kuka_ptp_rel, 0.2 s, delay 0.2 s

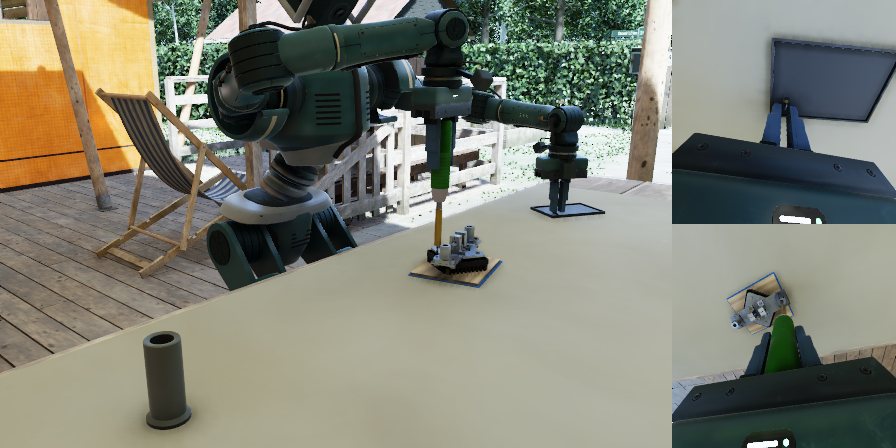R joints 105 36 -88 99 -77 98 64, 450 -134 210, 1 -1 -100, 1 -100 1, 32. L joints 53 70 -57 97 -102 89 162, 435 417 24, 0 0 -100, 65 76 0, 9. Torso joints 291. Base. Camera 1005 -1003 379, -65 71 -26, 74 67 -1

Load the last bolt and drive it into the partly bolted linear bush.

R: PTP_REL {A1 -0.17, A2 -0.11, A3 -0.08, A4 0.09, A5 -0.15, A6 -0.19, A7 0.15}
R: GRIP(0.0)
L: PTP_REL {A1 -0.39, A2 0.50, A3 -0.01, A4 0.30, A5 0.13, A6 -0.43, A7 -0.10}
L: GRIP(9.7)
